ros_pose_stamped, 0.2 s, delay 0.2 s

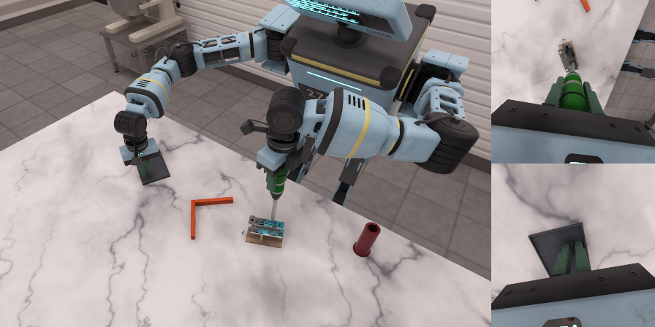R 591 -432 17, 0 0 -100, 87 -49 0, 11. L 539 38 237, 0 -1 -100, -99 10 0, 35. Base. Camera 989 261 798, -58 -40 -71, -58 81 1
right_pose: {position: {x: 0.5906, y: -0.4323, z: 0.0168}, orientation: {x: -0.863, y: -0.506, z: 0.001, w: 0.002}}
right_gripper: {position: 0.0107}
left_pose: {position: {x: 0.5394, y: 0.0384, z: 0.2365}, orientation: {x: 0.670, y: -0.743, z: 0.002, w: 0.002}}
left_gripper: {position: 0.0351}
base: {forward: 0.0000, left: 0.0000, turn_left: 0.000}

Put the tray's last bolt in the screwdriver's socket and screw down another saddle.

right_pose: {position: {x: 0.5896, y: -0.4328, z: 0.0132}, orientation: {x: -0.863, y: -0.506, z: 0.001, w: 0.002}}
left_pose: {position: {x: 0.5389, y: 0.0383, z: 0.2376}, orientation: {x: 0.670, y: -0.743, z: 0.002, w: 0.002}}
left_gripper: {position: 0.0001}
